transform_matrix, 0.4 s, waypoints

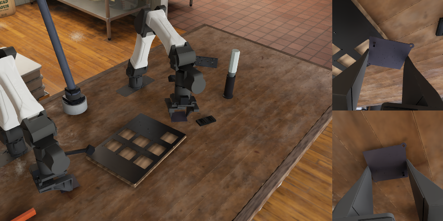R 321 -276 15, 0 0 -100, 96 -27 0, 60. L 409 183 82, 12 -14 -98, 66 75 -3, 60. Camera 1034 -653 883, -51 62 -60, 75 66 4
right matrix: 0.269 0.963 0.000 0.321 0.963 -0.269 0.002 -0.276 0.002 -0.001 -1.000 0.015; gripper: 0.060
left matrix: -0.739 0.663 0.116 0.409 0.649 0.748 -0.137 0.183 -0.177 -0.026 -0.984 0.082; gripper: 0.060

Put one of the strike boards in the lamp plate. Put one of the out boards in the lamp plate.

right matrix: 0.269 0.963 0.000 0.321 0.963 -0.269 0.002 -0.276 0.002 -0.001 -1.000 0.016; gripper: 0.057
left matrix: -0.410 0.911 0.054 0.422 0.891 0.412 -0.192 0.094 -0.197 -0.030 -0.980 0.078; gripper: 0.057
